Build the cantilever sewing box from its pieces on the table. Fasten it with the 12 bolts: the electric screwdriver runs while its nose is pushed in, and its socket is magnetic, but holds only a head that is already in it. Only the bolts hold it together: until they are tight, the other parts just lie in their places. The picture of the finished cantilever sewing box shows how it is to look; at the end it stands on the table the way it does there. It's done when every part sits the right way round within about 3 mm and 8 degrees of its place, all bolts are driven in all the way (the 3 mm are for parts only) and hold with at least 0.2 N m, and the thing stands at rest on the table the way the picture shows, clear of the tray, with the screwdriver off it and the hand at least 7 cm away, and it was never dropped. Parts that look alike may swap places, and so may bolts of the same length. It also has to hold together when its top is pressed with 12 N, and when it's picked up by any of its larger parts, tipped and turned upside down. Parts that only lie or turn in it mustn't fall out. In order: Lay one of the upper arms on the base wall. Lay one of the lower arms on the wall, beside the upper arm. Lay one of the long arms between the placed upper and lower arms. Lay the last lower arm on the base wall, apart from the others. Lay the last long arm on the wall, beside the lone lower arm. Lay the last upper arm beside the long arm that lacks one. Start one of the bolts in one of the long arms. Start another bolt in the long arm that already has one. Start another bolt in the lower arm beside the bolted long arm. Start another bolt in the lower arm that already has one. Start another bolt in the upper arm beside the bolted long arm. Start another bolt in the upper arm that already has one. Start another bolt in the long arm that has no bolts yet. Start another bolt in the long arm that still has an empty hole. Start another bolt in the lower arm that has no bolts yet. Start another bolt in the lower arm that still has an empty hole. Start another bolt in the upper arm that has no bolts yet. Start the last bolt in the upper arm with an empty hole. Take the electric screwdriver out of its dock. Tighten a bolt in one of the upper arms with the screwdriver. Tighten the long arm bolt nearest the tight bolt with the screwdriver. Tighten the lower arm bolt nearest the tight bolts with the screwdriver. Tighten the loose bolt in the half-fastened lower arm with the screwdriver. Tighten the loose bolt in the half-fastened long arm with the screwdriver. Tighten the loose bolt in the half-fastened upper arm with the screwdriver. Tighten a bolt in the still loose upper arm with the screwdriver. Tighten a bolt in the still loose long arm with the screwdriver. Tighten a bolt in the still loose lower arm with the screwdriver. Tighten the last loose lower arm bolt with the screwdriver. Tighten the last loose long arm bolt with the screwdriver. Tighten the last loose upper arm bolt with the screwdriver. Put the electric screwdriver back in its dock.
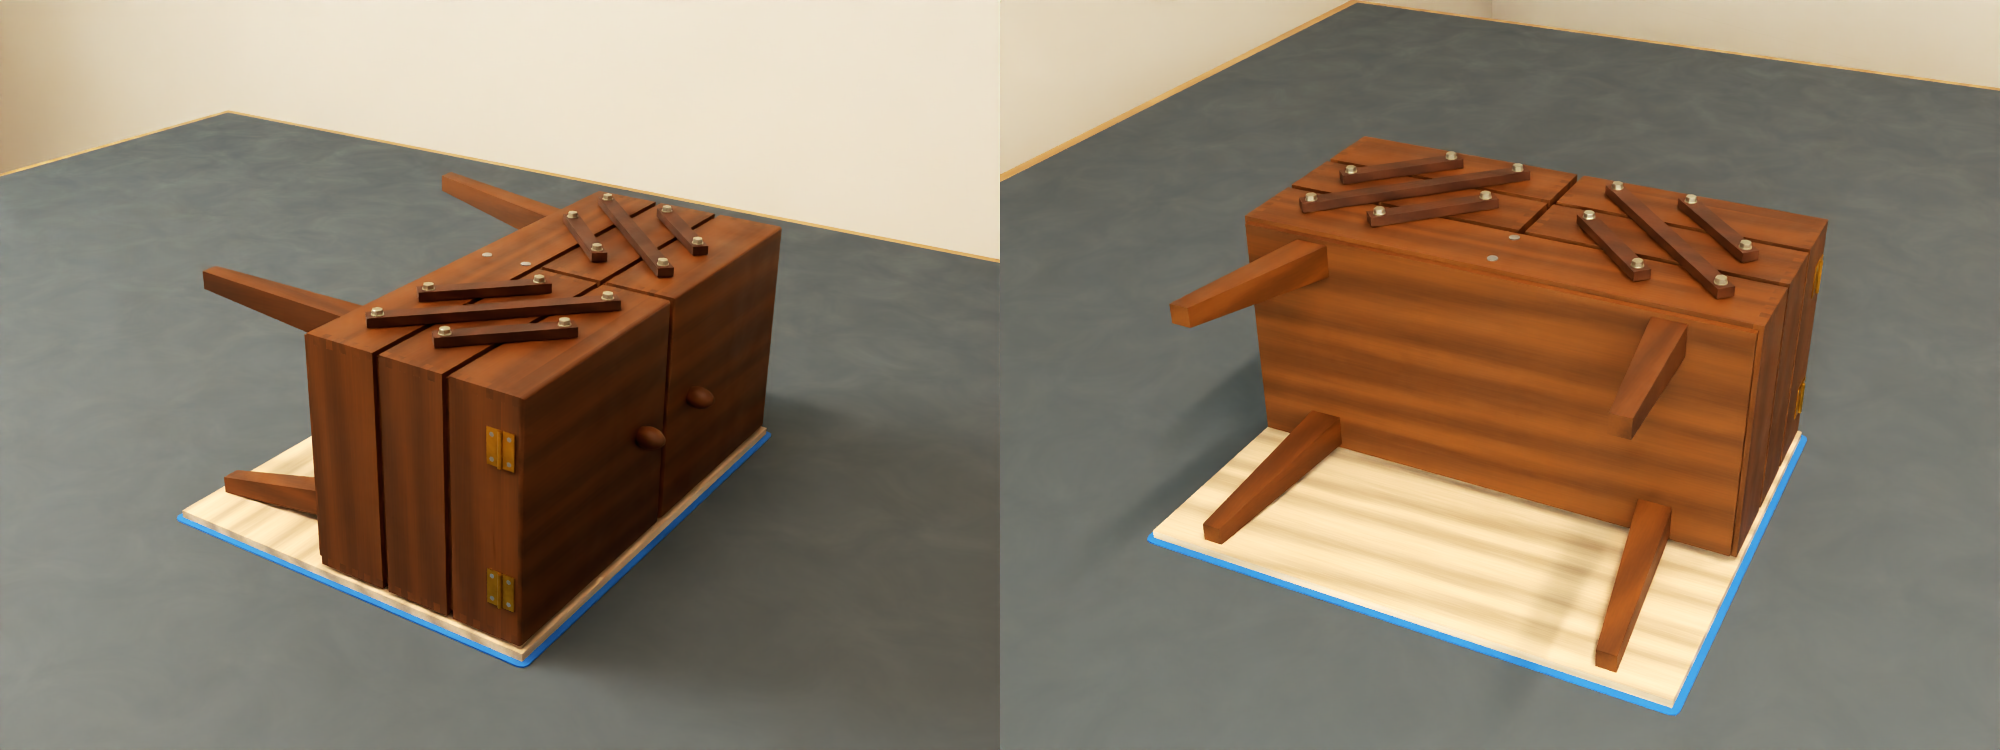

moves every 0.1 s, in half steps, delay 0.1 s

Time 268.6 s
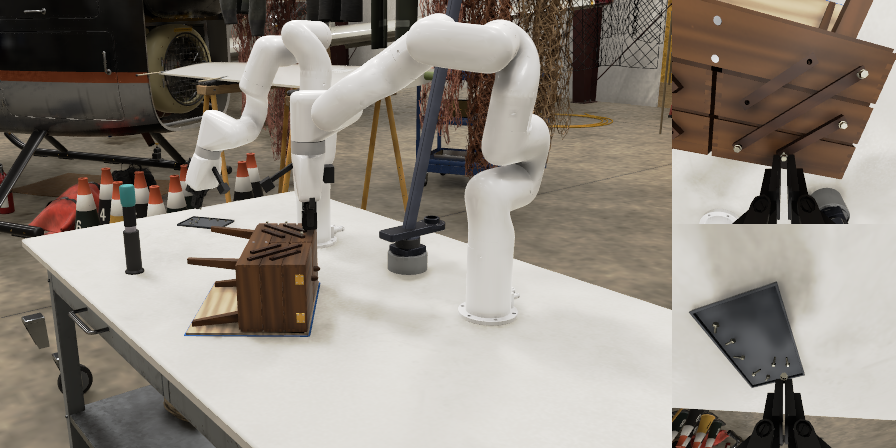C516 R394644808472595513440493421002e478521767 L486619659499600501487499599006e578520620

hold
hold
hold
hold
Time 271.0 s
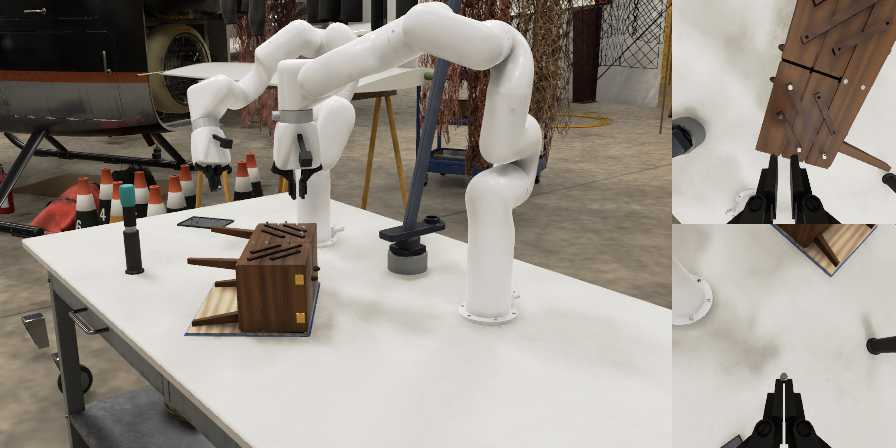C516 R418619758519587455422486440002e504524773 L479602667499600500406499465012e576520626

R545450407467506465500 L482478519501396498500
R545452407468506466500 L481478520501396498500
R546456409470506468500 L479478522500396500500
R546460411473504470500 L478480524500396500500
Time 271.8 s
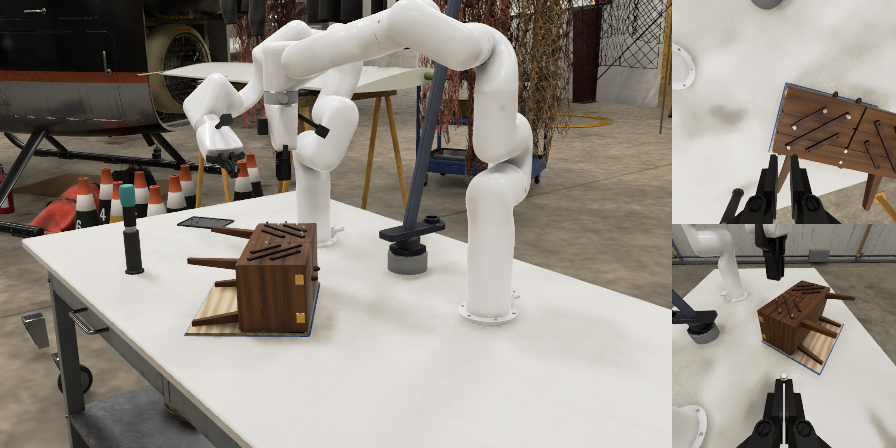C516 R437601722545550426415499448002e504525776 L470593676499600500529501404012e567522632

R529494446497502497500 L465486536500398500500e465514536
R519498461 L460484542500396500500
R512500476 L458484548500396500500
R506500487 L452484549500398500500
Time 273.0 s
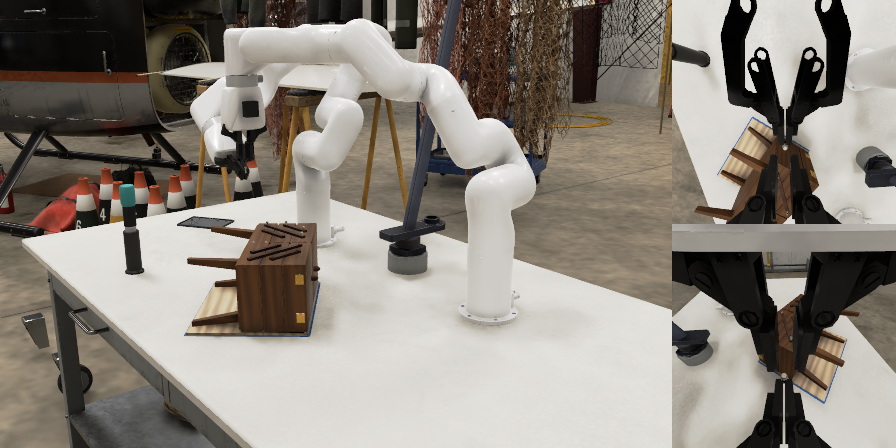C516 R443600709545547424414500449002e510527779 L445587705500600500586500551012e538542657

hold
hold
hold
hold
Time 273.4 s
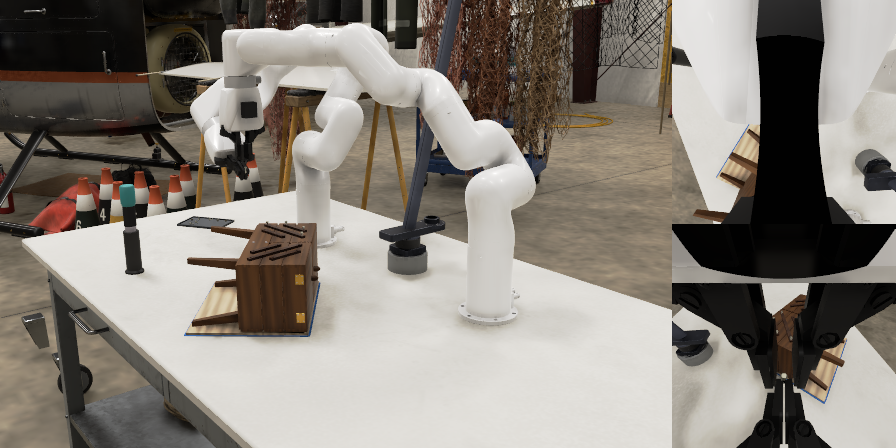C516 R443600709545547424414500449002e510527779 L445588706500600500586500551012e537544658

hold
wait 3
L501502498
L504508493
L506514489
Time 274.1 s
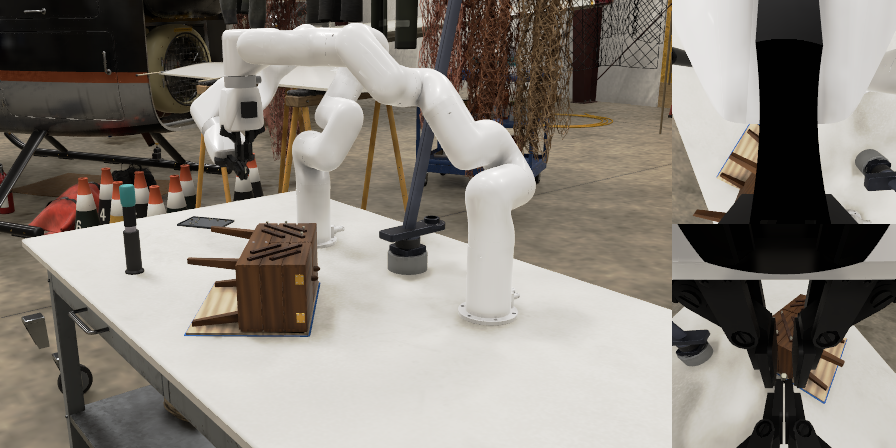C516 R443600709545547424414500449002e510527779 L445588706500600500586500551012e537544658

L507518488
L509518489
L506518492
L504514495
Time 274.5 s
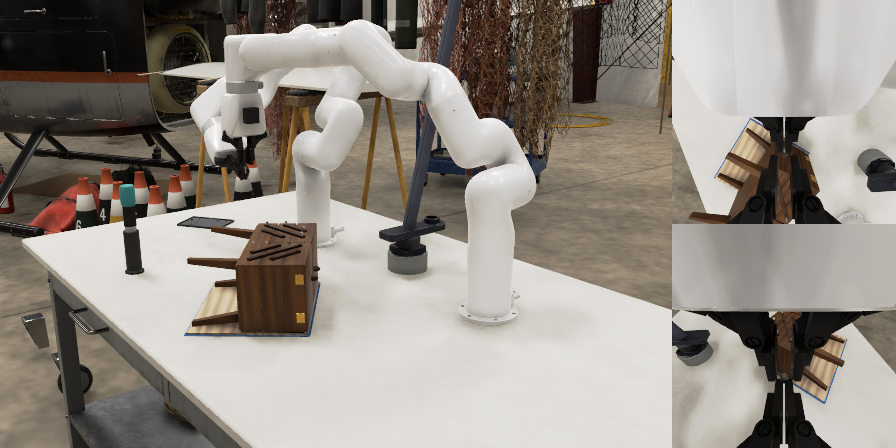C516 R443600709545547424414500449002e510527779 L446591704500600500586500551012e540540656

L503510497
L501504498
L501504498
L500506500
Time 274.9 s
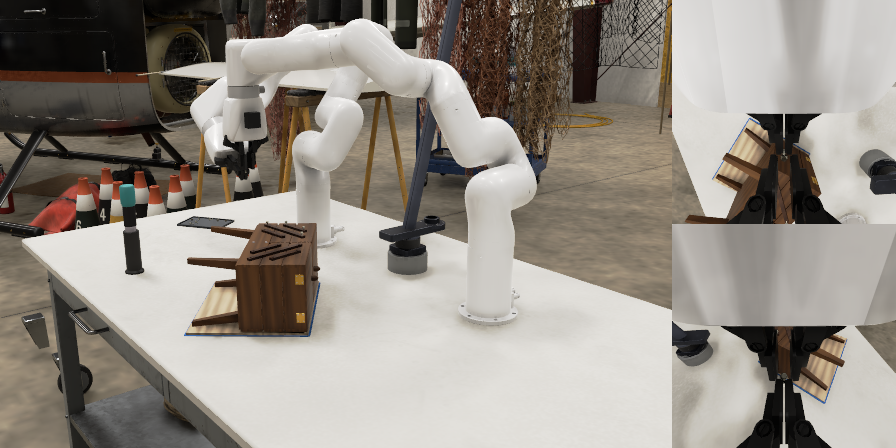C516 R443600709545547424414500449002e510527779 L447593703500600500586500551012e542539656

hold
hold
L500500500500500500488
hold
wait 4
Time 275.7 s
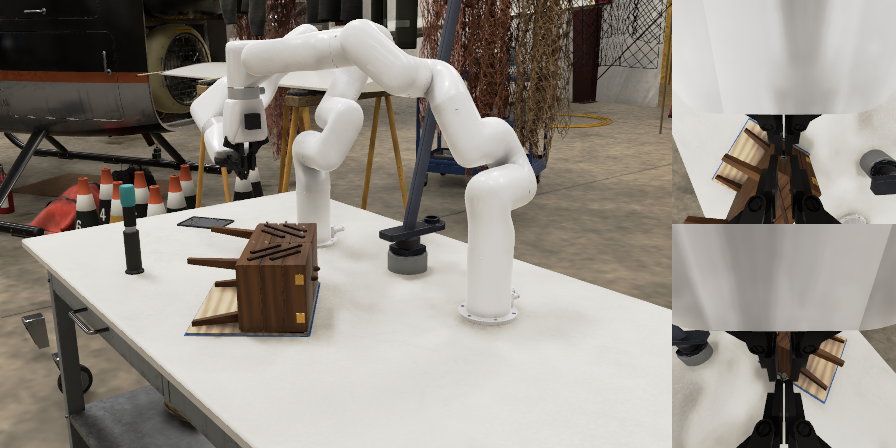C516 R443600709545547424414500449002e510527779 L447594703500600500586500551012e542539656

hold
hold
hold
hold
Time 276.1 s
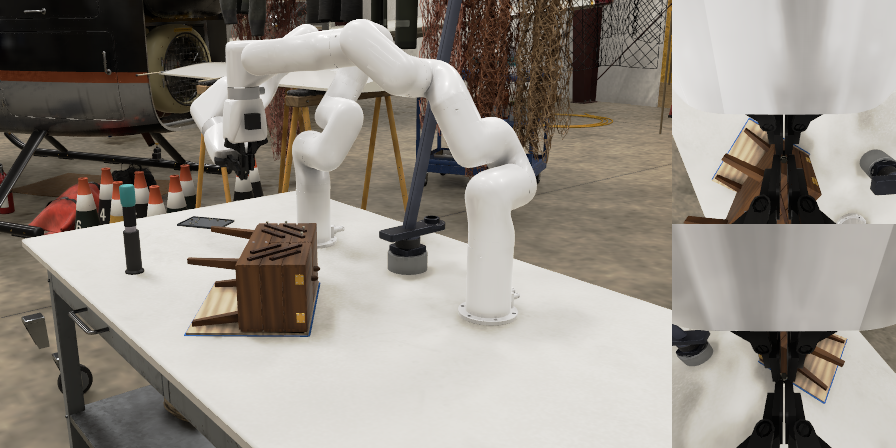C516 R443600709545547424414500449002e510527779 L447594703500600500586500551006e542539656

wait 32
R500500500500500500514
R500500500500500500503
hold
R496500507
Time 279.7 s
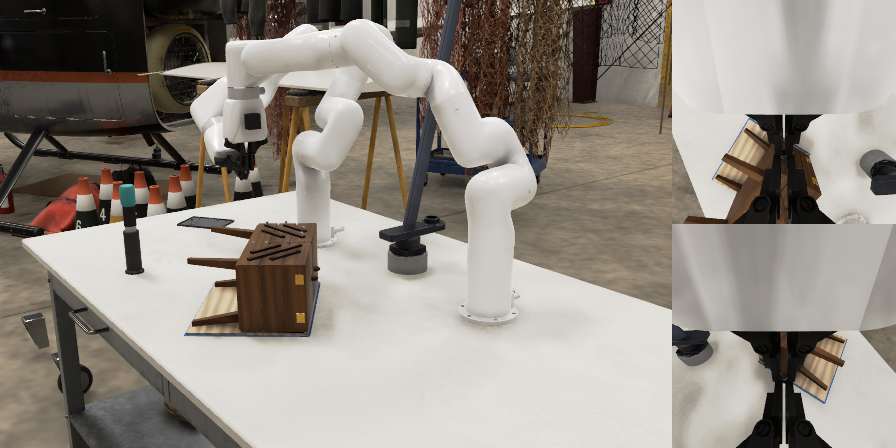C516 R443600709545547424414500449007e510527779 L447594703500600500586500551006e542539656

R489502517
R479502535
R470502553503500500500
R462508572511502499500 L505500491
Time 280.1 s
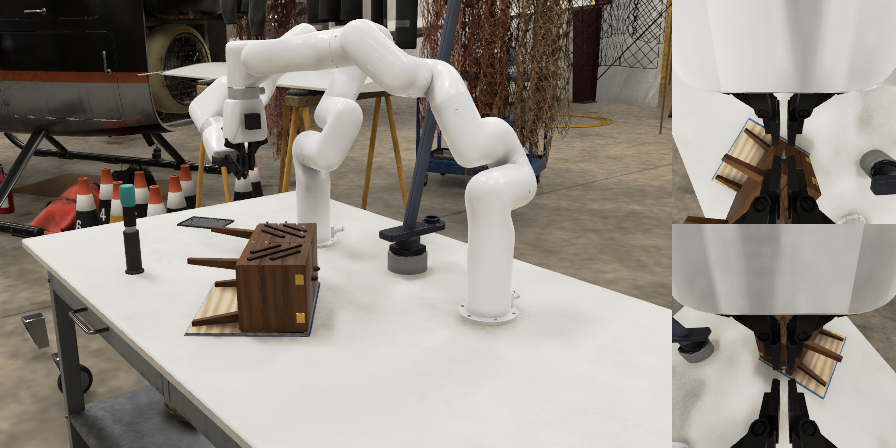C516 R441600713545547424414500449008e508526778 L447594703500600500586500551006e542539656

R459520585521504496500 L511500478
R463530593532506495500 L517502454
R467538594541510494500 L523508431
R469542596546512494500 L526512411502498501500
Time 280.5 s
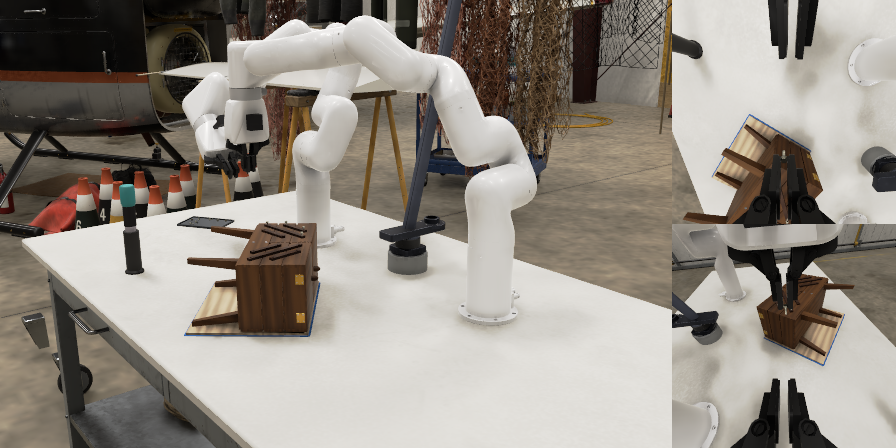C516 R433604730544556430413508452008e502524775 L449594698500600500586500551006e545535653

R467544597548514495500 L531512399500496500500
R470544597549514496500 L532520397500486500500
R473544597550516499500 L532534400500474500500
R474540595548516501500 L528544409500464500500
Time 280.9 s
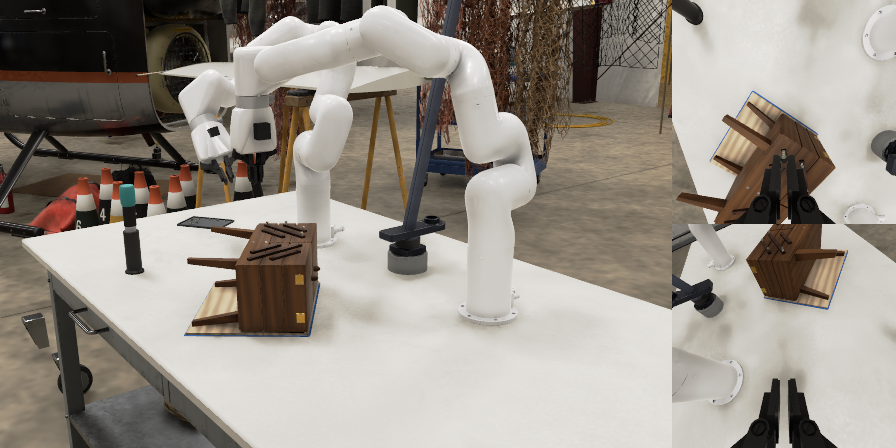C516 R427612750540575447409525467008e498522771 L455597679500600500584500555006e555527642

R471538593547518502500 L521546427500458500500
R468540590547520502500 L516548449498464499500
R467542592547520505500 L509546466498474499500
R467544594546520507500 L504536485500486500500
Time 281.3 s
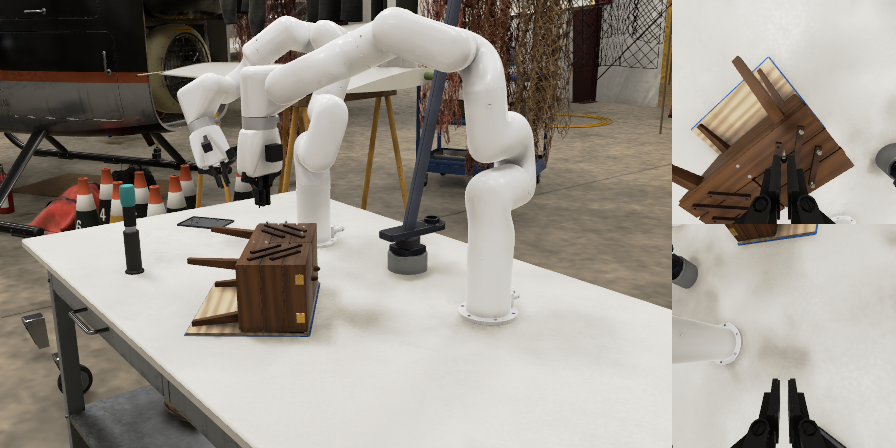C516 R421621770534589469406532489008e495521768 L460607663500600500566500575006e561523636

R467542594545520508500 L501524493
R470542594545520511500 L501514498
R469544596547522512500
R471548593545522514500
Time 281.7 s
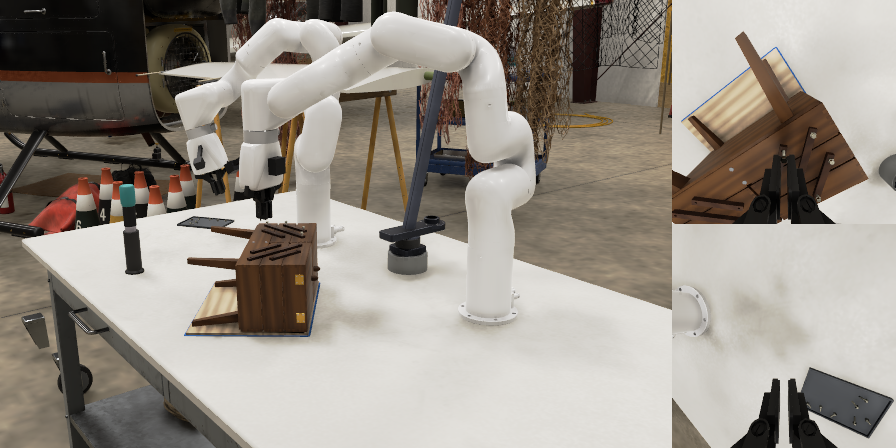C516 R414630789527596494405527513008e488520766 L460613660500600500561500579006e561524636

R471546590541520516500
R473546581537518515500 L500500500
R477544564530514514500
R486544540520508511500
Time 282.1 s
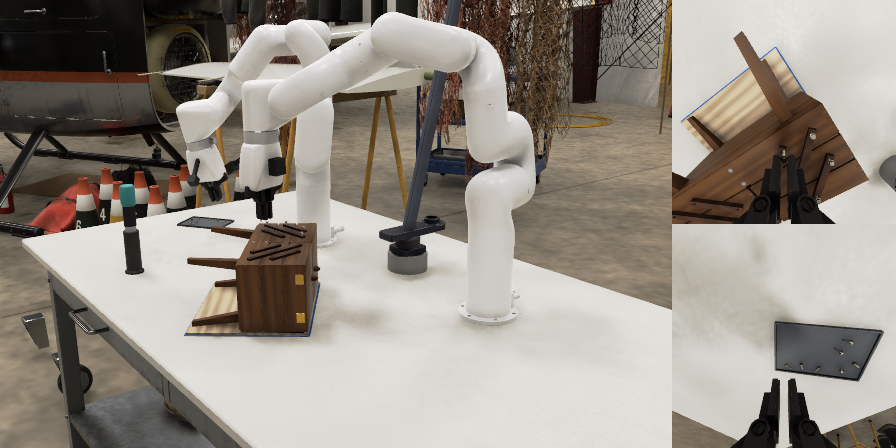C516 R408639808519596519407512534008e478521766 L460613660500600500561500579006e561524636

R494542521511504506500
R497534503
R498522499
R498512499
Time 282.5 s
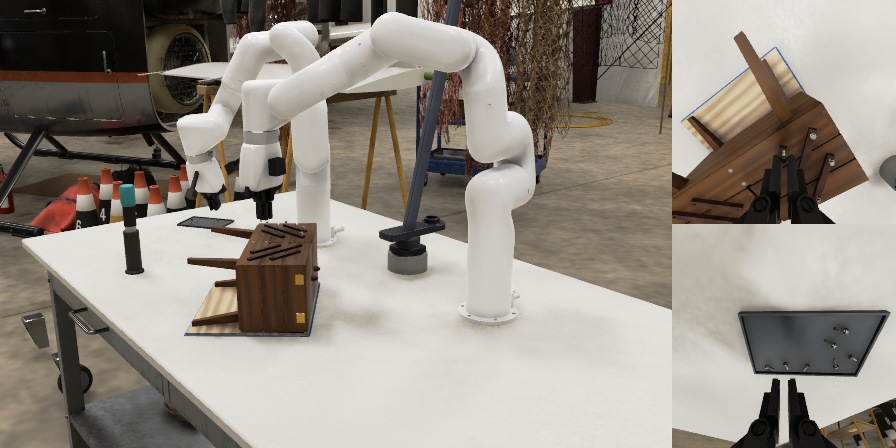C516 R407647814516595527408505538008e470522766 L460613660500600500561500579006e560524636

hold
hold
hold
hold
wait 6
